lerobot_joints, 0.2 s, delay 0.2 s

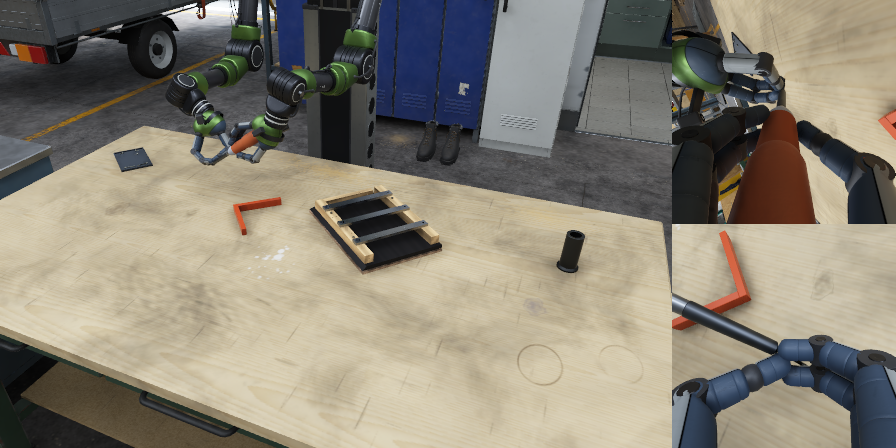R joints 0 10 84 56 -86 52, 612 -87 91, 50 33 -80, 42 -90 -10, 0, tips 0 -4 128, 12 4 130, -12 5 130. L joints -7 23 79 15 -88 -97, 622 10 161, -4 -82 -57, 34 53 -78, 19, tips 0 17 144, 12 -20 146, -12 -20 146. Torso joints 658. Base. Camera 1759 776 764, -78 -33 -53, -39 92 0
{"right_j1.pos": 0.4, "right_j2.pos": 10.1, "right_j3.pos": 83.9, "right_j4.pos": 56.3, "right_j5.pos": -85.7, "right_j6.pos": 52.2, "right_grip.pos": 0, "right_thumb_x.pos": 0.0, "right_thumb_y.pos": -3.9, "right_thumb_z.pos": 127.7, "right_index_x.pos": 11.5, "right_index_y.pos": 4.5, "right_index_z.pos": 129.9, "right_middle_x.pos": -11.5, "right_middle_y.pos": 4.8, "right_middle_z.pos": 129.8, "left_j1.pos": -7.1, "left_j2.pos": 23.4, "left_j3.pos": 78.6, "left_j4.pos": 15.4, "left_j5.pos": -88.3, "left_j6.pos": -96.7, "left_grip.pos": 15, "left_thumb_x.pos": 0.0, "left_thumb_y.pos": 16.6, "left_thumb_z.pos": 144.1, "left_index_x.pos": 11.5, "left_index_y.pos": -20.2, "left_index_z.pos": 145.9, "left_middle_x.pos": -11.5, "left_middle_y.pos": -19.8, "left_middle_z.pos": 146.2, "t1.pos": 657.8, "forward.pos": 0.0, "left.pos": 0.0, "turn_left.pos": 0.0}

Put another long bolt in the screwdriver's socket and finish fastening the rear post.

{"right_j1.pos": 0.3, "right_j2.pos": 10.0, "right_j3.pos": 84.0, "right_j4.pos": 56.3, "right_j5.pos": -85.8, "right_j6.pos": 52.3, "right_grip.pos": 0, "right_thumb_x.pos": 0.0, "right_thumb_y.pos": -4.1, "right_thumb_z.pos": 128.0, "right_index_x.pos": 11.5, "right_index_y.pos": 2.6, "right_index_z.pos": 129.0, "right_middle_x.pos": -11.5, "right_middle_y.pos": 3.7, "right_middle_z.pos": 129.3, "left_j1.pos": -6.5, "left_j2.pos": 19.5, "left_j3.pos": 82.6, "left_j4.pos": 19.3, "left_j5.pos": -75.6, "left_j6.pos": -114.0, "left_grip.pos": 4, "left_thumb_x.pos": 0.0, "left_thumb_y.pos": -3.8, "left_thumb_z.pos": 134.3, "left_index_x.pos": 11.5, "left_index_y.pos": -2.8, "left_index_z.pos": 139.3, "left_middle_x.pos": -11.5, "left_middle_y.pos": -2.8, "left_middle_z.pos": 140.1, "t1.pos": 657.9, "forward.pos": 0.0, "left.pos": -0.1, "turn_left.pos": 0.0}
